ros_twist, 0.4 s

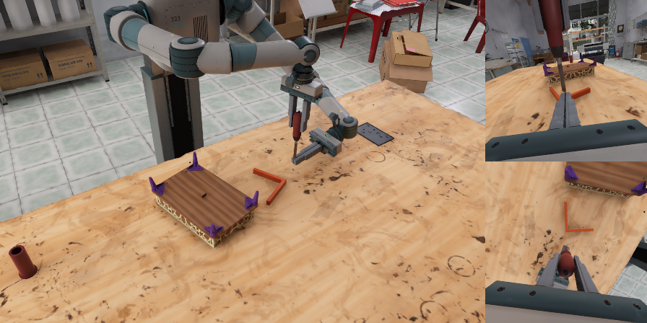R 644 118 977, 0 0 -100, -97 -25 0, 35. L 642 129 823, 1 -98 -19, -100 -1 0, 1. Base. Camera 1458 -644 1684, -66 44 -62, 55 83 0

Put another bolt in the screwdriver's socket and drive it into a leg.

right_twist: {linear: {x: 0.001, y: 0.000, z: 0.003}, angular: {x: 0.00, y: 0.00, z: 0.00}}
right_gripper: {position: 0.000}
left_twist: {linear: {x: 0.000, y: 0.000, z: 0.000}, angular: {x: 0.00, y: 0.00, z: 0.00}}
left_gripper: {position: 0.000}
cmd_vel: {linear: {x: 0.000, y: 0.000}, angular: {z: 0.000}}
